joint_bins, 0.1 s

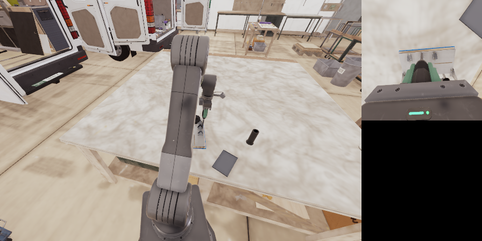R joints 20 46 73 0 61 -100, 568 -254 162, 0 0 -100, -99 17 0, 32. Torso joints 449. Base. Camera -86 -12 736, 73 -10 -68, -13 -99 0

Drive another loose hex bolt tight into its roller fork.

128 128 128 128 128 128 0 128 128 128 128
